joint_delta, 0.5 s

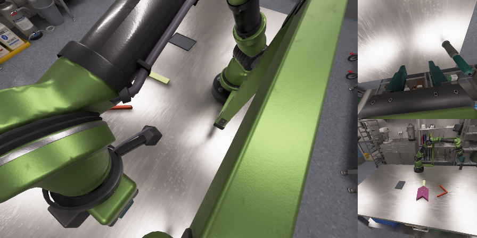R joints -54 34 41 72 -45 72 -14, 101 550 997, 4 35 -94, -100 5 -2, 58. Camera 11 450 1282, 21 -34 -92, -85 -52 0

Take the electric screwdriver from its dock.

R554611681547589249299500
